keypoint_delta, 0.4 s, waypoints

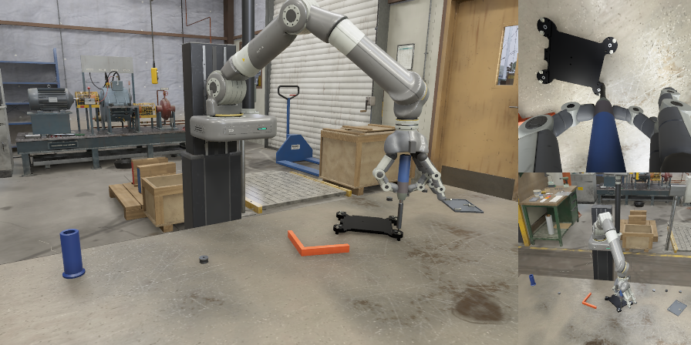R 409 287 1032, 3 100 -1, 100 -3 -7, 22, tips 0 -26 157, 30 103 174, 0 20 159, -30 95 176. Base. Camera 426, 0 22 98, 100 0 0

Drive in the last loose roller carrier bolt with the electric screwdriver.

R501506501514500499485501501t500515493i500505496m500475486 B500500500
